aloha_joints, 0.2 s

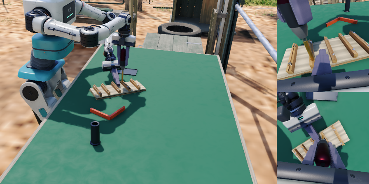R joints 84 18 -82 89 -95 96 -14, 470 -43 918, 0 0 -100, 99 -11 0, 33. L joints 64 33 -111 103 -26 -17 -88, 449 -72 791, 41 -79 -45, -89 -45 0, 0. Torso joints 349. Base. Camera 729 -1654 1598, -9 88 -47, 99 13 6
[1.123, 0.568, -1.932, 1.794, -0.446, -0.297, -1.536, 0.00, 1.472, 0.314, -1.434, 1.545, -1.664, 1.673, -0.241, 0.26, 0.349, 0.000, 0.000, 0.000]

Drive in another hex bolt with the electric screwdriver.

[1.134, 0.556, -1.955, 1.780, -0.424, -0.298, -1.537, 0.00, 1.470, 0.315, -1.435, 1.542, -1.667, 1.668, -0.245, 0.00, 0.348, 0.000, 0.000, 0.000]
